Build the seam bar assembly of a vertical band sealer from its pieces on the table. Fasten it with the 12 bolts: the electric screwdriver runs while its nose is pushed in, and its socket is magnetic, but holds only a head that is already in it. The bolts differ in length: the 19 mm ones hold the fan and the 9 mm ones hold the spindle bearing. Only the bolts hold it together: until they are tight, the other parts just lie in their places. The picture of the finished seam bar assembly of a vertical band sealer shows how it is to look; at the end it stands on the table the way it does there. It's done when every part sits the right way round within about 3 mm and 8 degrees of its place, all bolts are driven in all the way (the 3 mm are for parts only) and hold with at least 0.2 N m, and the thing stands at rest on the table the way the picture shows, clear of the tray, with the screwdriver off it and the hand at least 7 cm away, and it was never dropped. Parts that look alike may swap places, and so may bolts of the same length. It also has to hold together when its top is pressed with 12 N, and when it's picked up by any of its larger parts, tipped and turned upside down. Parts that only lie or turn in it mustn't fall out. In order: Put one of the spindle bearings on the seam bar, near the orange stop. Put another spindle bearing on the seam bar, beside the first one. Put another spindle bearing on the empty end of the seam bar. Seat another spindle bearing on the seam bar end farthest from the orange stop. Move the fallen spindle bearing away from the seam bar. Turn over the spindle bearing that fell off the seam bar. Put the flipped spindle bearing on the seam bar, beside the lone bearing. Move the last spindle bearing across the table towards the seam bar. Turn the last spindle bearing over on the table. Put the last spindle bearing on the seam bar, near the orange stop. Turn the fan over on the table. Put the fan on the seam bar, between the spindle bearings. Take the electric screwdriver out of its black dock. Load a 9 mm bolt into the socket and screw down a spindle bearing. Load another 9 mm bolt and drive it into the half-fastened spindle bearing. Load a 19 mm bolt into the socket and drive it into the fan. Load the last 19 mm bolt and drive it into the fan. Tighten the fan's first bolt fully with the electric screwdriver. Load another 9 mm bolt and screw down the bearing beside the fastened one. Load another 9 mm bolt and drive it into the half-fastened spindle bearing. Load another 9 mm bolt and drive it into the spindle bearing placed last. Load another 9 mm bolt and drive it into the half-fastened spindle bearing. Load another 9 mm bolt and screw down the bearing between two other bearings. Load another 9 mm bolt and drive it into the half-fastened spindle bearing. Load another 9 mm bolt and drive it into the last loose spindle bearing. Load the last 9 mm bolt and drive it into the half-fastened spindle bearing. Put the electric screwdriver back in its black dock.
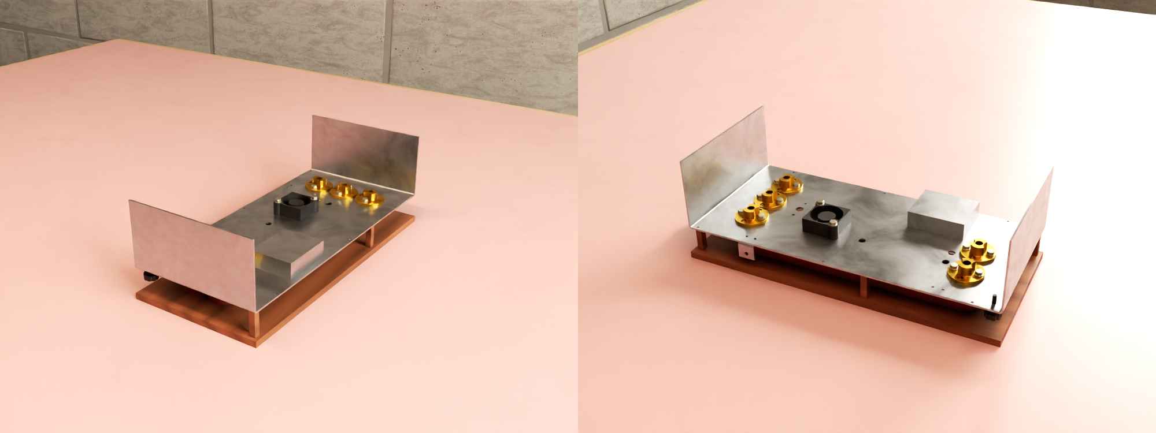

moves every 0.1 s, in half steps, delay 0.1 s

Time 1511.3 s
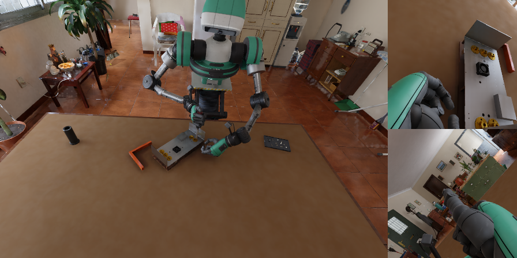C542 R536638418588493453453491412000t567594579i521540573m505534562r489533562l472543572e445651519 L531679410437549560548463580001t517465606i518441608m506457574r490459566l479461559e614644475

R503512499l500500499
R501512498
R501512498
hold
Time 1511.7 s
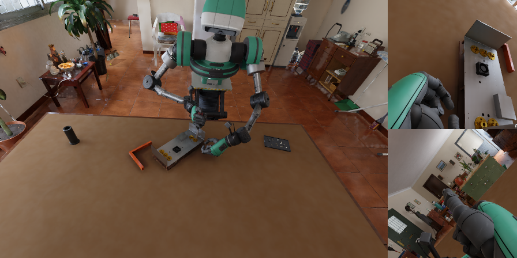C542 R537639418588494453453491412000t567594579i521540573m505534562r489533562l472543572e445651518 L531678410437549560548463580001t517465606i518441608m506457574r490459566l479461559e614644475

hold
hold
hold
R501508498
